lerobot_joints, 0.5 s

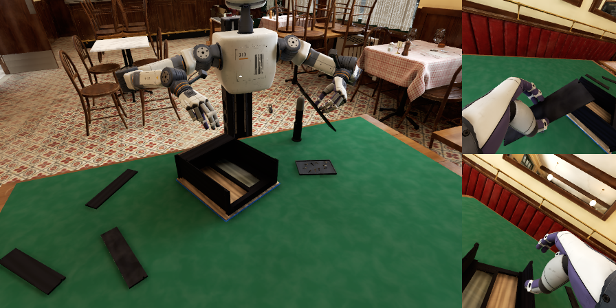R joints 41 81 -32 120 66 -40 34, 559 -312 1023, 40 25 -88, 87 17 45, 69, tips 15 5 125, 24 88 125, 6 89 125, -10 40 66, -21 39 60. L joints 43 57 -33 120 77 -55 62, 521 135 1003, -4 -77 -64, -100 5 0, 36, tips 13 -21 124, 23 -70 125, 6 -74 125, -10 -43 56, -22 -41 51. Torso joints 621. Base. Camera 1359 -470 1441, -80 23 -55, 30 95 -4
{"right_j1.pos": 41.0, "right_j2.pos": 81.0, "right_j3.pos": -32.4, "right_j4.pos": 120.1, "right_j5.pos": 66.1, "right_j6.pos": -39.5, "right_j7.pos": 33.9, "right_grip.pos": 72, "right_thumb_x.pos": 15.2, "right_thumb_y.pos": 4.8, "right_thumb_z.pos": 124.6, "right_index_x.pos": 23.7, "right_index_y.pos": 88.5, "right_index_z.pos": 125.4, "right_middle_x.pos": 6.4, "right_middle_y.pos": 88.8, "right_middle_z.pos": 125.5, "right_ring_x.pos": -10.1, "right_ring_y.pos": 39.9, "right_ring_z.pos": 66.2, "right_little_x.pos": -21.1, "right_little_y.pos": 39.1, "right_little_z.pos": 59.6, "left_j1.pos": 42.8, "left_j2.pos": 57.1, "left_j3.pos": -32.6, "left_j4.pos": 120.5, "left_j5.pos": 76.6, "left_j6.pos": -54.8, "left_j7.pos": 62.5, "left_grip.pos": 38, "left_thumb_x.pos": 13.3, "left_thumb_y.pos": -20.9, "left_thumb_z.pos": 124.2, "left_index_x.pos": 23.4, "left_index_y.pos": -70.5, "left_index_z.pos": 125.1, "left_middle_x.pos": 6.0, "left_middle_y.pos": -73.6, "left_middle_z.pos": 125.1, "left_ring_x.pos": -9.9, "left_ring_y.pos": -42.8, "left_ring_z.pos": 56.1, "left_little_x.pos": -21.7, "left_little_y.pos": -41.5, "left_little_z.pos": 50.9, "t1.pos": 620.7, "forward.pos": 0.0, "left.pos": 0.0, "turn_left.pos": 0.0}

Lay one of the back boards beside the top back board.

{"right_j1.pos": 43.9, "right_j2.pos": 71.2, "right_j3.pos": -32.0, "right_j4.pos": 117.3, "right_j5.pos": 75.9, "right_j6.pos": -44.9, "right_j7.pos": 41.7, "right_grip.pos": 72, "right_thumb_x.pos": 15.3, "right_thumb_y.pos": 4.5, "right_thumb_z.pos": 124.5, "right_index_x.pos": 23.7, "right_index_y.pos": 88.7, "right_index_z.pos": 125.4, "right_middle_x.pos": 6.4, "right_middle_y.pos": 89.0, "right_middle_z.pos": 125.5, "right_ring_x.pos": -10.1, "right_ring_y.pos": 39.9, "right_ring_z.pos": 66.2, "right_little_x.pos": -21.0, "right_little_y.pos": 39.0, "right_little_z.pos": 59.6, "left_j1.pos": 40.2, "left_j2.pos": 51.2, "left_j3.pos": -30.7, "left_j4.pos": 119.4, "left_j5.pos": 74.5, "left_j6.pos": -47.2, "left_j7.pos": 69.7, "left_grip.pos": 23, "left_thumb_x.pos": 17.7, "left_thumb_y.pos": -49.6, "left_thumb_z.pos": 115.3, "left_index_x.pos": 22.3, "left_index_y.pos": -58.0, "left_index_z.pos": 122.0, "left_middle_x.pos": 5.3, "left_middle_y.pos": -59.4, "left_middle_z.pos": 120.1, "left_ring_x.pos": -10.1, "left_ring_y.pos": -42.7, "left_ring_z.pos": 56.3, "left_little_x.pos": -21.4, "left_little_y.pos": -41.5, "left_little_z.pos": 50.9, "t1.pos": 620.7, "forward.pos": 0.0, "left.pos": 0.2, "turn_left.pos": 0.0}
